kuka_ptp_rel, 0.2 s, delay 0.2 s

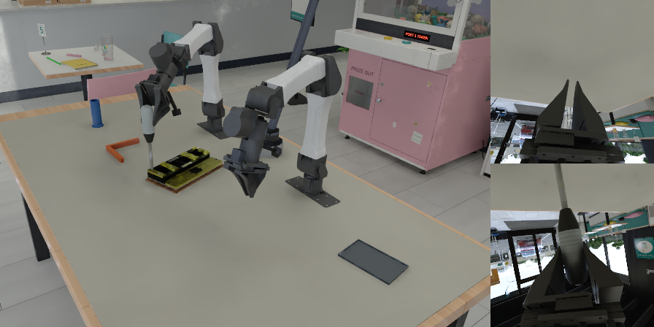R joints 34 6 96 19 90 0, 464 -30 211, 71 48 -52, -56 83 0, 37. L joints -11 -2 106 55 92 -3, 362 370 126, 35 11 -93, -16 99 6, 13. Camera 965 1171 723, -52 -72 -45, -82 58 3

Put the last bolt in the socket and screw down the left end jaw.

R: PTP_REL {A1 0.00, A2 -0.15, A3 0.75, A4 -0.81, A5 0.12, A6 0.15}
R: GRIP(27.0)
L: GRIP(12.6)
